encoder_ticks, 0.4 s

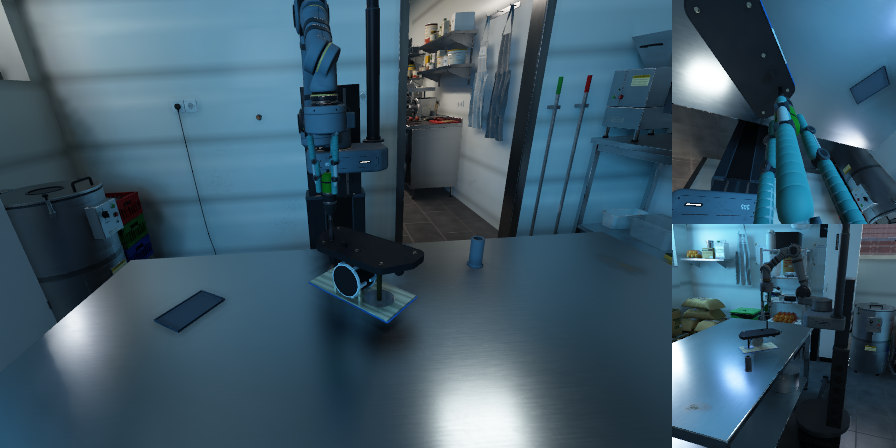R joints 21 -27 8 122 -16 58 -72, 479 -29 292, 0 -1 -100, 89 -46 0, 35. Torso joints 814. Base. Camera 1292 -33 512, -93 2 -37, 4 100 -5
2286,1740,2138,3439,1866,2712,1234,35,814,0,0,2048

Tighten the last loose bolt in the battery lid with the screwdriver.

2286,1739,2141,3448,1869,2700,1238,0,813,0,0,2048
